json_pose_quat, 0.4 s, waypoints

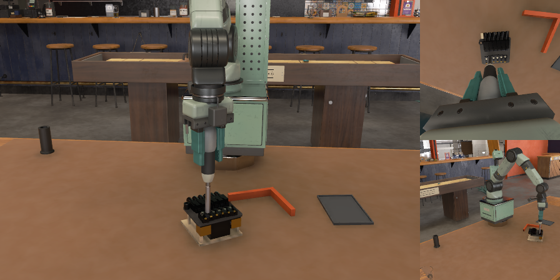R 483 -8 195, 0 -1 -100, -61 79 0, 35. Camera 1282 79 502, -94 -10 -32, -10 99 0
{"arm": {"position": [0.483, -0.008, 0.195], "rotation": [0.002, 0.325, -0.946, 0.003], "gripper": 0.035}}

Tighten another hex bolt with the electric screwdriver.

{"arm": {"position": [0.482, -0.008, 0.191], "rotation": [0.001, 0.325, -0.946, 0.001], "gripper": 0.000}}
